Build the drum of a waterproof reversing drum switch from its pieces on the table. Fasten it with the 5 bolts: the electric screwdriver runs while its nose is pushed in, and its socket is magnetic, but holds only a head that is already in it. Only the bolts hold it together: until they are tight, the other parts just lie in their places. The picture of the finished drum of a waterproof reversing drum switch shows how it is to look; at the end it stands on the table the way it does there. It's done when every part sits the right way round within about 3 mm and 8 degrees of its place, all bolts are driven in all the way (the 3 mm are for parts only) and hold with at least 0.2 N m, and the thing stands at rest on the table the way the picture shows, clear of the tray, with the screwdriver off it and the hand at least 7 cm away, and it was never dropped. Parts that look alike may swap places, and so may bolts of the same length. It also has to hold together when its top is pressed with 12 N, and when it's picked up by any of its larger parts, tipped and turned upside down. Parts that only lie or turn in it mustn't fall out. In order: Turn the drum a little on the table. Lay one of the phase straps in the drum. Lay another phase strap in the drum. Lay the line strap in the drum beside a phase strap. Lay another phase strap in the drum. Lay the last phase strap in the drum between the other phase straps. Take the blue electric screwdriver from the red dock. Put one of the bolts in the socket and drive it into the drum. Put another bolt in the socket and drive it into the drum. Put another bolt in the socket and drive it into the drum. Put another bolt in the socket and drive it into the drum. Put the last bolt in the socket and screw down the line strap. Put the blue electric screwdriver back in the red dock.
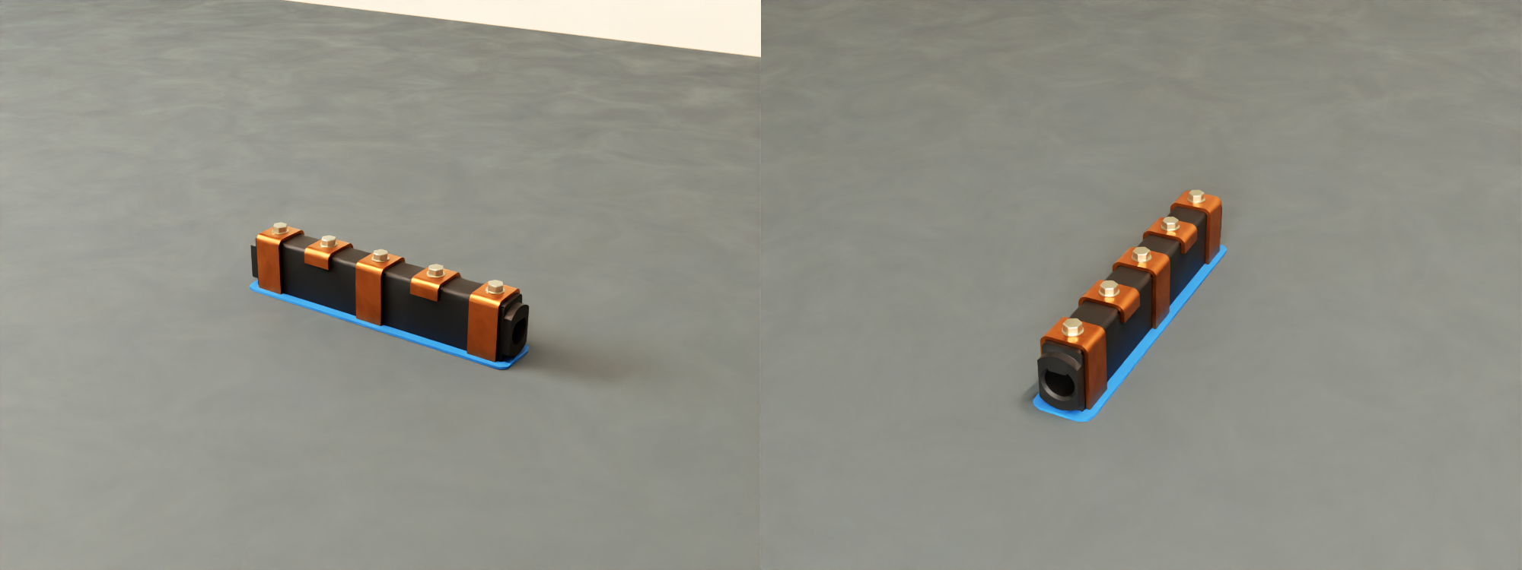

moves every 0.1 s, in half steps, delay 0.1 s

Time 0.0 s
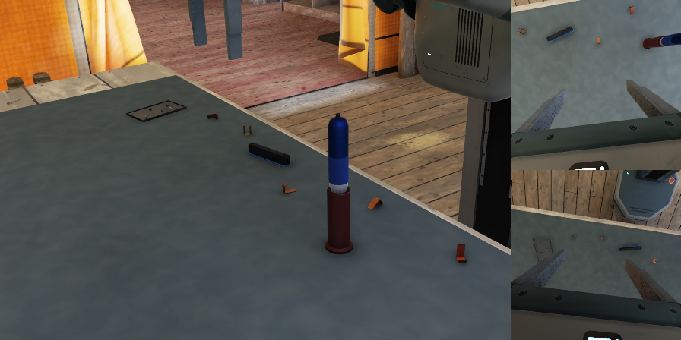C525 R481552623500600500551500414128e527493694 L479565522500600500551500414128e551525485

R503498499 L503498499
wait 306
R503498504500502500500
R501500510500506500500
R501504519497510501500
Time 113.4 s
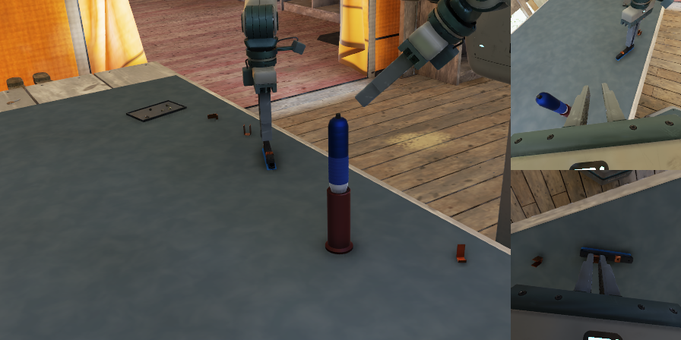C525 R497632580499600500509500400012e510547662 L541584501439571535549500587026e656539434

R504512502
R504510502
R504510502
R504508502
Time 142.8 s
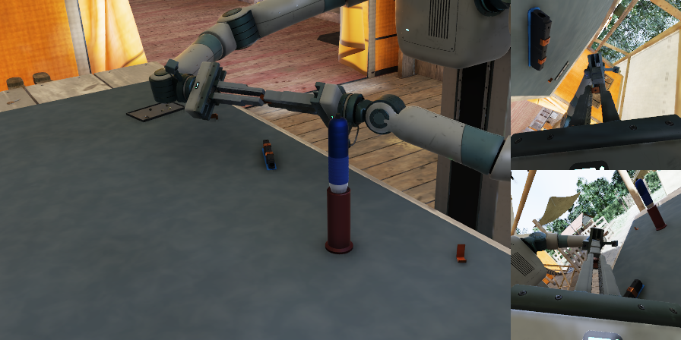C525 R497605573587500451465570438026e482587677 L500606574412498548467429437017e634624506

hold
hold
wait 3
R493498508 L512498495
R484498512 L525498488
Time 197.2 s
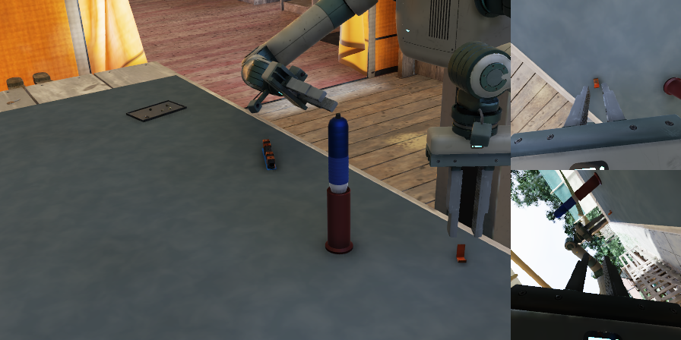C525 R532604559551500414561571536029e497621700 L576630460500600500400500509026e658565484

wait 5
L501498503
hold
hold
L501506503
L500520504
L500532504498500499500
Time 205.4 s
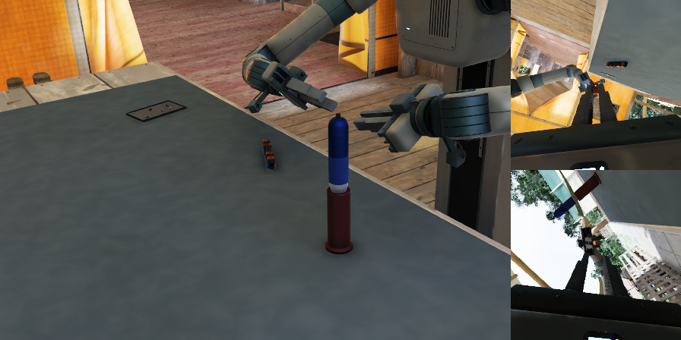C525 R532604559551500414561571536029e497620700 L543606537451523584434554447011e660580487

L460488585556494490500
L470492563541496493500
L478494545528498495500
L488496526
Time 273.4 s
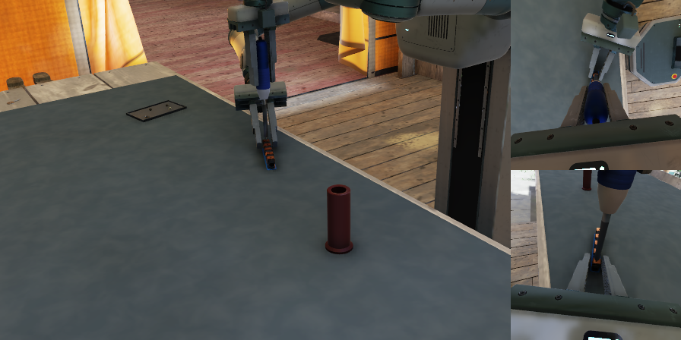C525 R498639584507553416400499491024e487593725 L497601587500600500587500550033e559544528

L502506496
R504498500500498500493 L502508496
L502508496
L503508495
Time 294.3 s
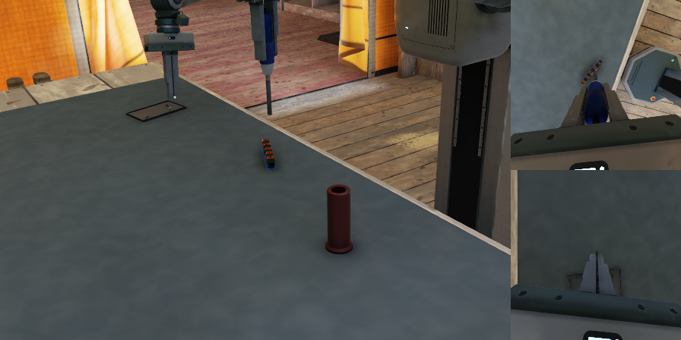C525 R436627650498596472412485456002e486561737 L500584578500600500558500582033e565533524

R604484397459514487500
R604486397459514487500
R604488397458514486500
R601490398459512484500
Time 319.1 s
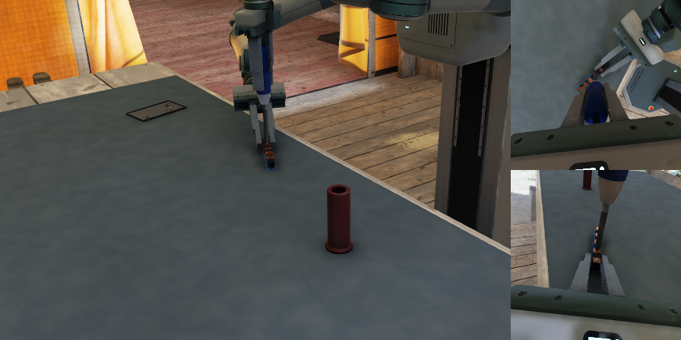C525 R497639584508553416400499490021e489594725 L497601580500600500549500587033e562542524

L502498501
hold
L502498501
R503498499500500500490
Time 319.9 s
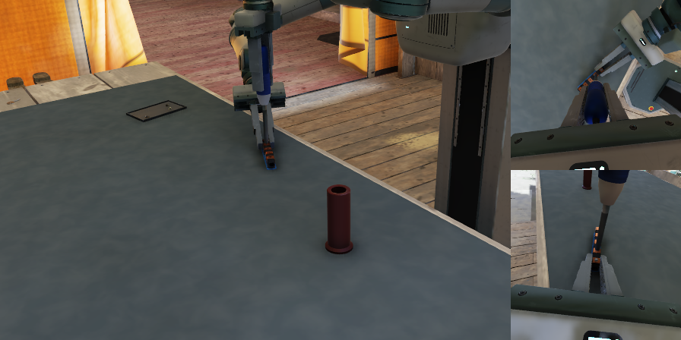C525 R497639584508554416400499490016e489594725 L497601580500600500549500587033e562542524

hold
R504500500
L503500499
L504502502
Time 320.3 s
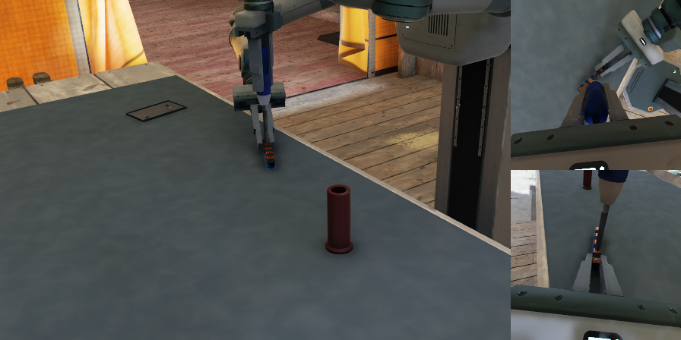C525 R497639584508554416400499490016e489594725 L497601579500600501549499587033e562543524

L504504502
L504506502
L502508501
L502508501
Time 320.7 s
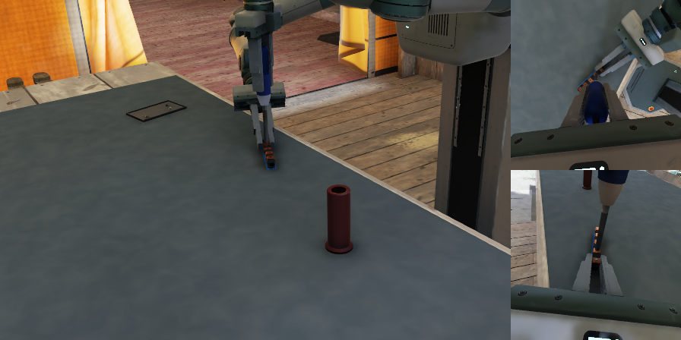C525 R497639584508554416400499490016e489594725 L497602580500600500549500587033e562543524

L502508501
L502508501
L504508497
L505508496
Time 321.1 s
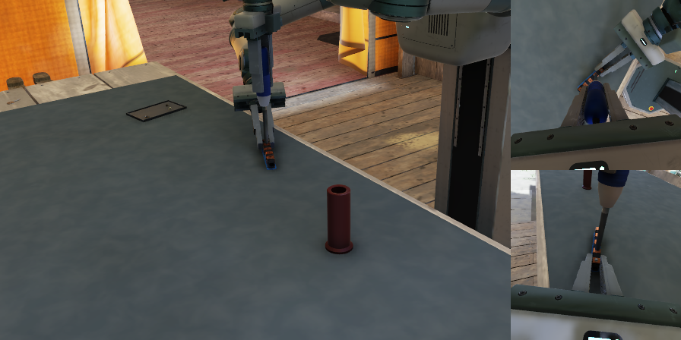C525 R497639584508554416400499490016e489594725 L497602580500600500549500587033e561543524

L505508496
L505510496
L503510499
hold
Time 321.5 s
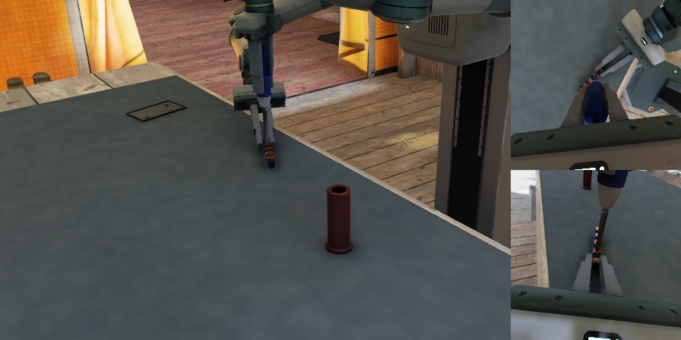C525 R497639584508553416400499490016e489594725 L497603580500600501549499587033e562544524

L502510501
hold
hold
hold
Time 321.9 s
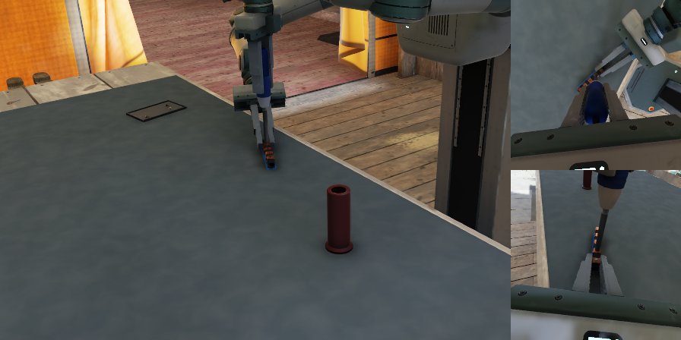C525 R497639584508553416400499490016e489594725 L497603580500600500549500587033e562544524

hold
hold
hold
hold
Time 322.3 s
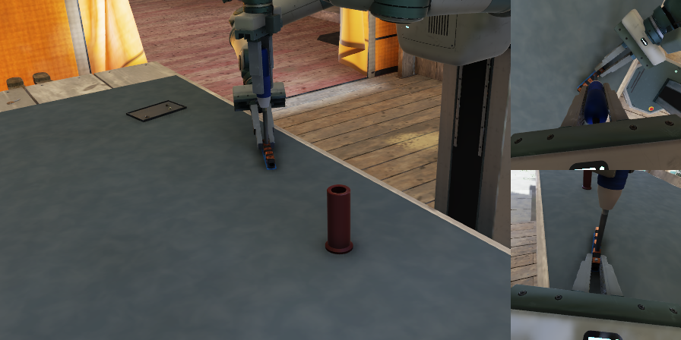C525 R498639584508553416400499490016e489594725 L497603580500600500549500587033e562544524

hold
hold
hold
hold
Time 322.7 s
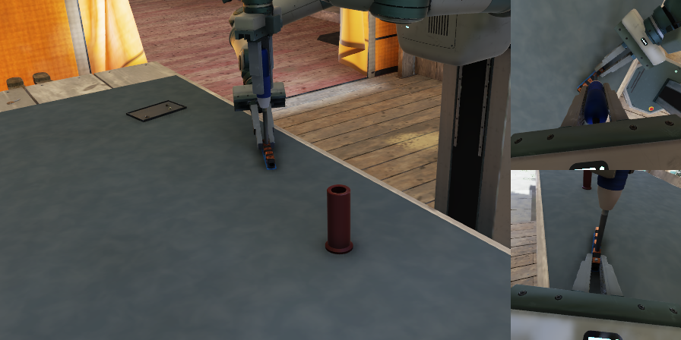C525 R498639584508553416400499490016e489594725 L497603580500600500549500587033e562544524

hold
hold
hold
hold
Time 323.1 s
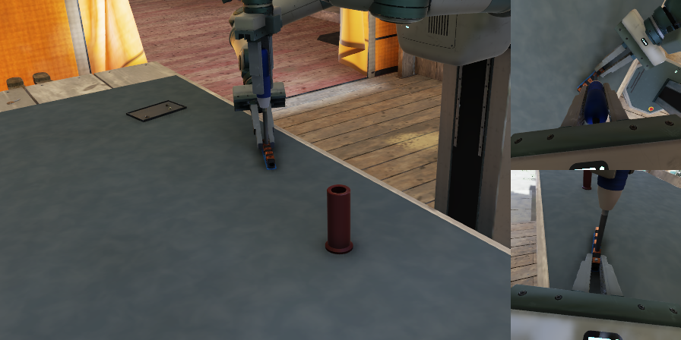C525 R498639584508553416400499490016e489594725 L497603580500600500549500587033e562544524

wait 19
L503504499
L504496500
L504490500
L504486500
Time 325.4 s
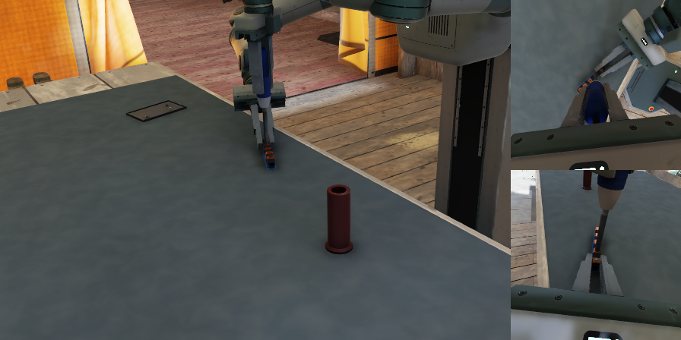C525 R498639584508553416400499490016e489594725 L497603580500600500549500587033e562544524

L503486499
L503482499
L503476499
L504470497
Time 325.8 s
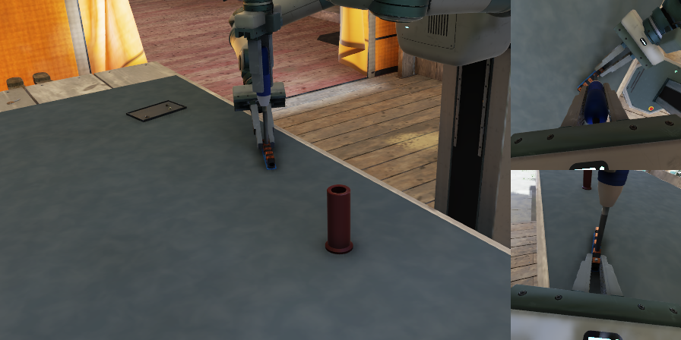C525 R498639584508553416400499490016e489594725 L497602580500600500549500587033e562543524

R503500499500500500515 L506466494
R503500499500500500510 L509454484
L512442474
L517436466
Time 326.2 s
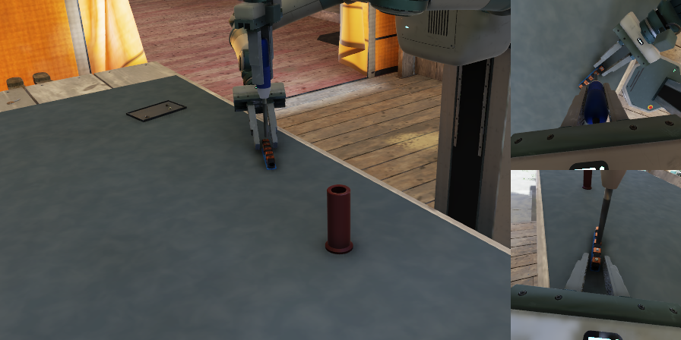C525 R498639584508553416400500490026e489594725 L498595578500600500549500587033e563538524

R504494502 L517438464
R501484510 L515448469
R501470519 L510458478
R499456527 L508476489
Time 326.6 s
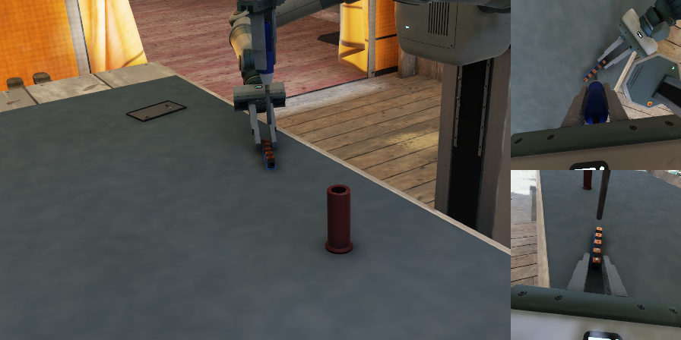C525 R498638585508553416400500490026e489593726 L500586573500600500549500587033e566534521

R498450533502500501500 L505486496
R493450542506502497500e493446530
R484456555516504491500
R467462573527506485500
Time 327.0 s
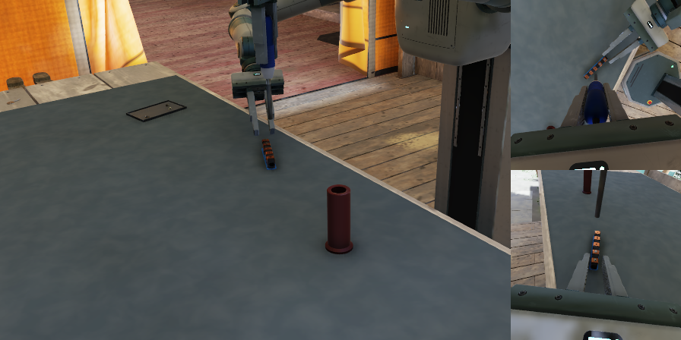C525 R497631590508554416400500491026e489588731 L500584572500600500549500587033e567533521

R448466590533508482500
R437470602538510480500
R431476606540512481483
R427482608543512480500
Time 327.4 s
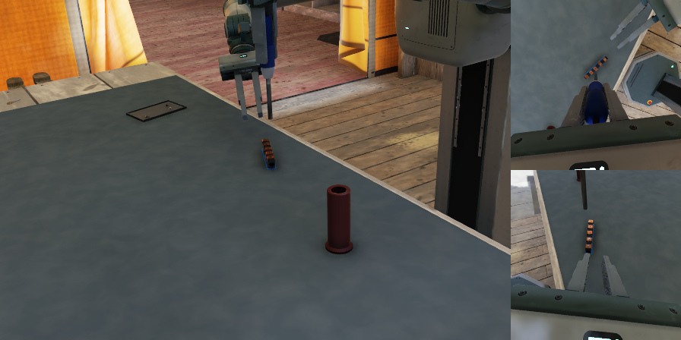C525 R489626604510567426401510496026e488576738 L500584572500600500549500587033e567533521

R424490609543514480500
R422494610544516483500
R420496609543518485500e495460497
R416498607544518486500
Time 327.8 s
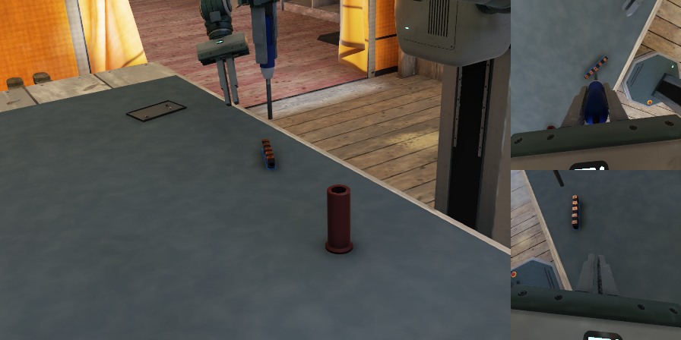C525 R476623622513581443403521508008e489568742 L500584572500600500549500587033e567533521

R414500608546520487500
R414504608547520489500
R414508610546520491500
R414508610547522494500
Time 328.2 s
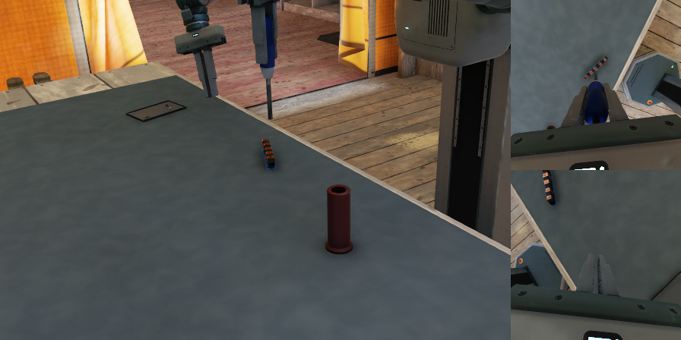C525 R459624642515593466407525527008e488561740 L500584572500600500549500587033e567533521

R413510612547522494500
R414512610548522496500e479480454
R414518608547522498500
R416526604547522501500
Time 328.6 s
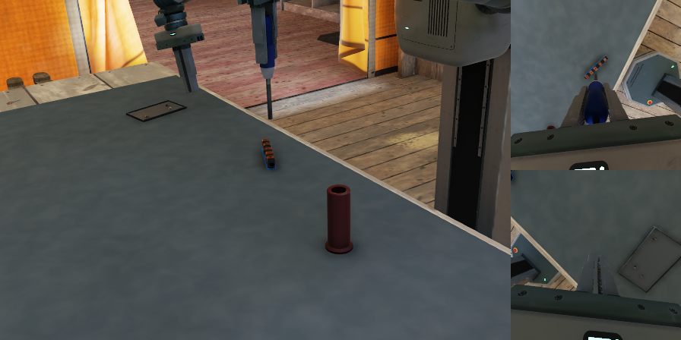C525 R446625658516598486411521542008e486559736 L500584572500600500549500587033e567533521

R420532595545522502500
R432536582540520502500
R448536565535516503500
R468534542525510505500
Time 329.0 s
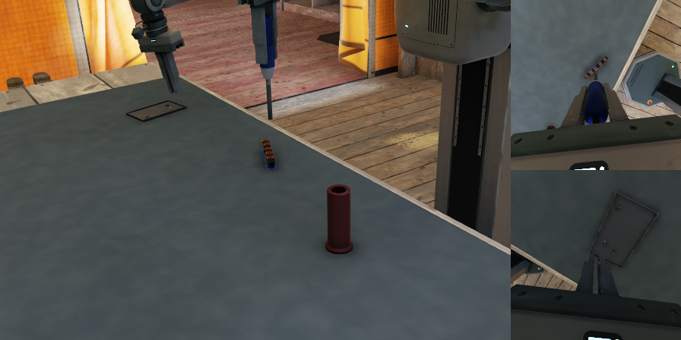C525 R432630674517598508418509556008e483558728 L500584572500600500549500587033e567533521

R482528524518506505500
hold
R498506504505502503500
hold
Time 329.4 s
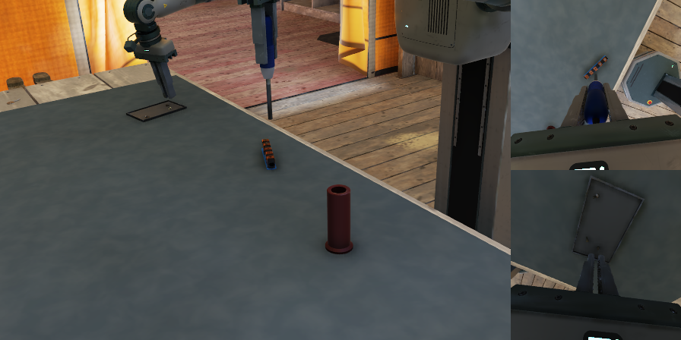C525 R428635680516597518421501561008e481560723 L500584572500600500549500587033e567533521

hold
hold
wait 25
R503498499
R504506500
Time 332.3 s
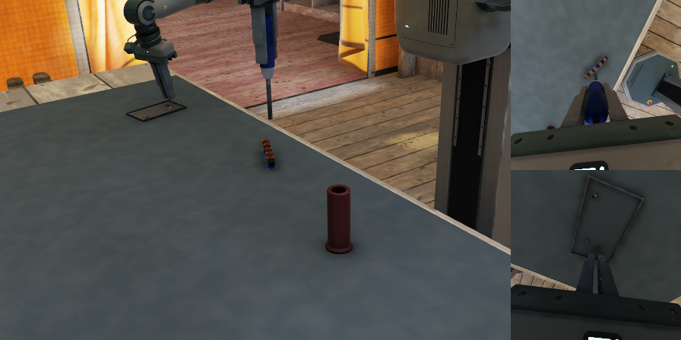C525 R428636680515597519421500561008e481560723 L500584572500600500549500587033e567533521

R504516500
R504524500
R503524499
R503520499
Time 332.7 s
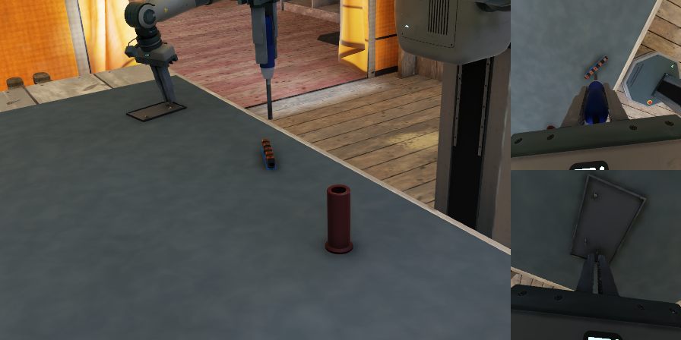C525 R428639680515597519421500561008e481561723 L500584572500600500549500587033e567533521

R501512498
R501506498
hold
hold
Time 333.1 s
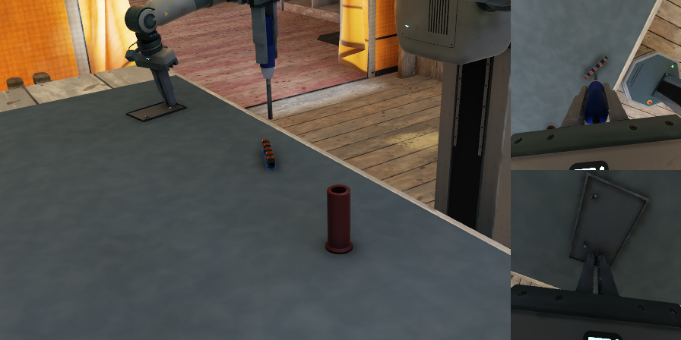C525 R428641680515597519421500561008e481562722 L500584572500600500549500587033e567533521

hold
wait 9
R503502499500500500492
hold
hold
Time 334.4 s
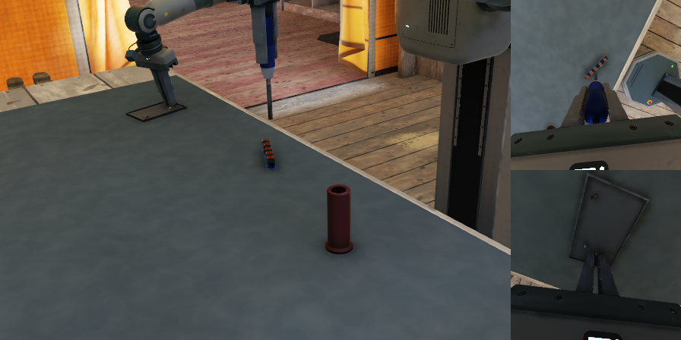C525 R428641680515597519421500561002e481562722 L500584572500600500549500587033e567533521

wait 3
R503500499
R503488499
R504474497
R510458490494496499500
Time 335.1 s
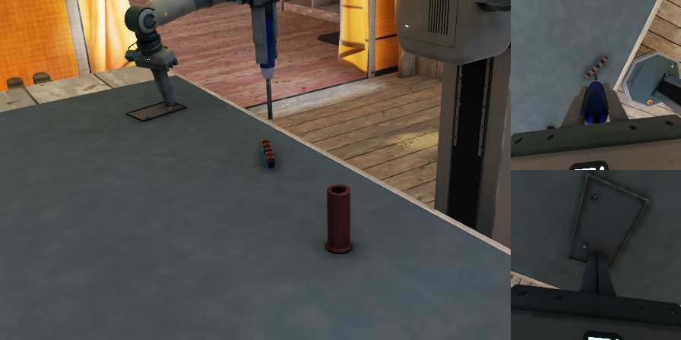C525 R428641679515597519421500561002e481562722 L500584572500600500549500587033e567533521

R520448479487494499500
R537448457478490499500
R553452433471486498500
R565458410465482497500e510492528
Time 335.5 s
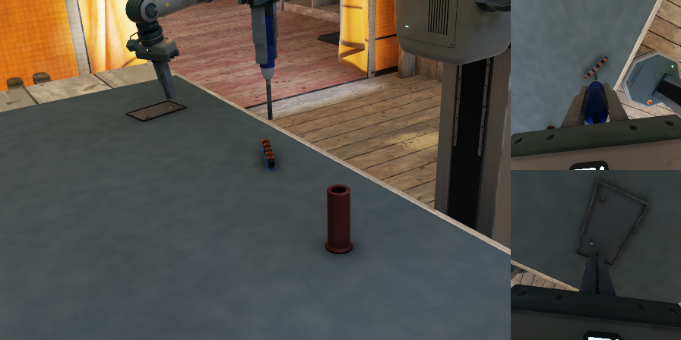C525 R431633675515598512418505558002e482559727 L500584572500600500549500587033e567533521

R573464396460480498500
R579472388457480499500
R585478387457480499500
R587482388456480501500
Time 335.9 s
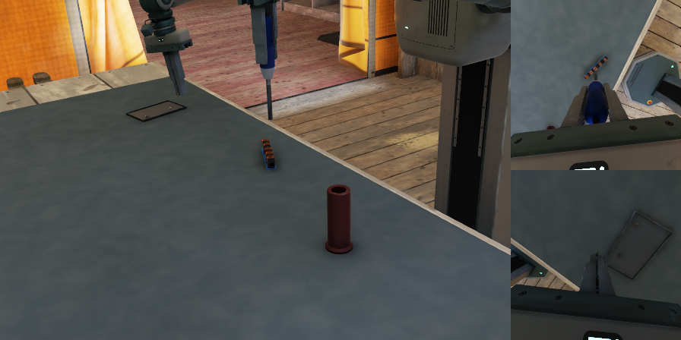C525 R443627658515599492412517545002e484559732 L500584572500600500549500587033e567533521

R587484388457480504500
R586486385456480505500e507520515
R585488382458482506500
R588490382457482508500
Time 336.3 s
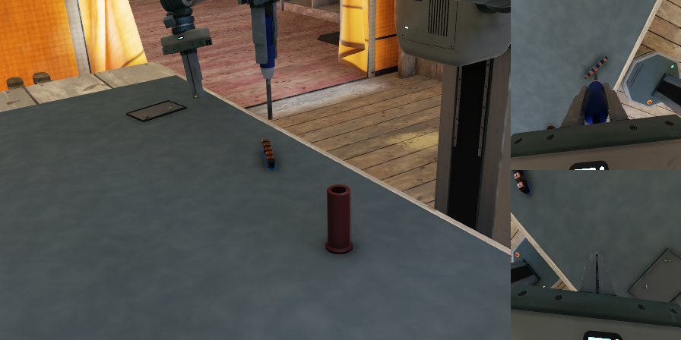C525 R455625642515595473408523532002e485562735 L500584572500600500549500587033e567533521

R587492383456482510500
R586492385458482511500
R583494386457482513500
R580494384458484514500e497536480
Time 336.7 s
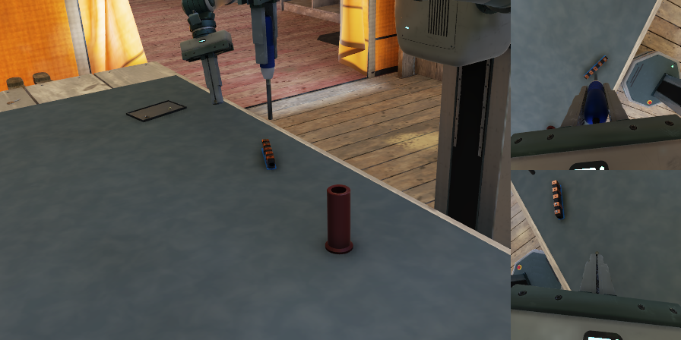C525 R469624623514587453404524516002e486566736 L500584572500600500549500587033e567533521

R580496384457484515500
R580494384457486515500
R581496382458486518500
R577496380458488518500e489556449
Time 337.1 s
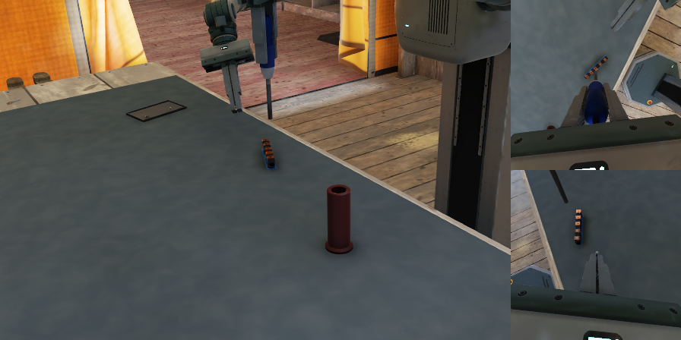C525 R482624604513575435402518502002e485572732 L500584572500600500549500587033e567533521

R573498380460490519500
R562500390464492517500
R551500407468492517500
R534502430475494512500
